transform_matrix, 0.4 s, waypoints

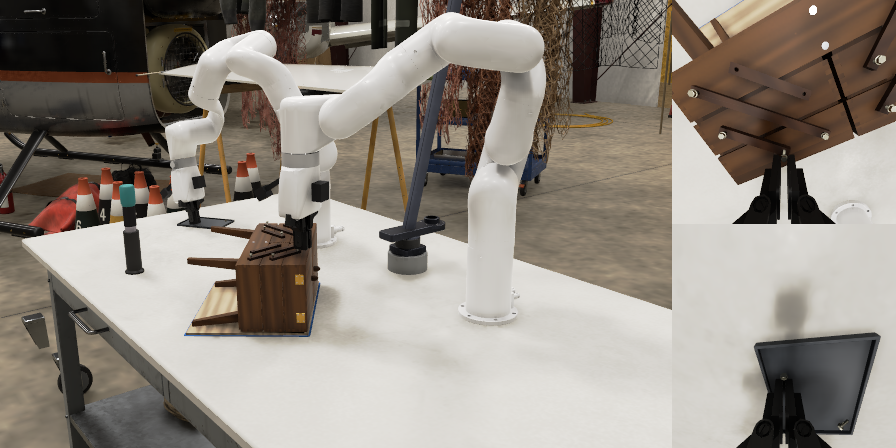R 250 -705 31, -3 22 -98, -90 -43 -7, 2. L 392 124 188, 0 0 -100, -90 -43 0, 6. Camera 1191 1366 635, -56 -78 -27, -81 58 -2
right matrix: 0.432 -0.902 -0.026 0.250 -0.878 -0.427 0.219 -0.705 -0.208 -0.071 -0.975 0.031; gripper: 0.002
left matrix: 0.431 -0.902 0.003 0.392 -0.902 -0.431 -0.005 0.124 0.005 0.000 -1.000 0.188; gripper: 0.006

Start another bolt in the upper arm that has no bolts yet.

right matrix: 0.431 -0.902 -0.027 0.250 -0.878 -0.426 0.220 -0.704 -0.210 -0.071 -0.975 0.030; gripper: 0.000
left matrix: 0.431 -0.902 0.000 0.392 -0.902 -0.431 -0.002 0.126 0.002 0.001 -1.000 0.185; gripper: 0.000
